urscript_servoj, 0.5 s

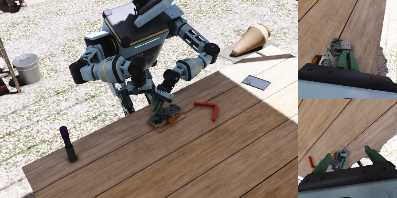R joints 136 47 -89 87 -80 103 71, 556 -302 267, -1 0 -100, -51 -86 0, 104. L joints 102 12 -90 102 61 -49 13, 442 -154 64, 13 -66 -74, -99 -17 -2, 8. Torso joints 361. Base. Camera 1668 -924 1288, -68 40 -62, 57 82 -8
servoj([2.3762, 0.8174, -1.5538, 1.5102, -1.3924, 1.8012, 1.2467]) # right
rq_move(15) # right
servoj([1.7726, 0.2066, -1.5660, 1.7791, 1.0660, -0.8501, 0.2335]) # left
rq_move(236) # left
set_torso([0.361])
set_base([0.000, 0.000, 0.0000])

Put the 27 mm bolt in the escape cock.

servoj([2.3772, 0.8166, -1.5536, 1.5097, -1.3924, 1.8021, 1.2470]) # right
servoj([1.7586, 0.2058, -1.5739, 1.7699, 1.0537, -0.8395, 0.2292]) # left
rq_move(254) # left
set_base([0.000, 0.000, 0.0001])
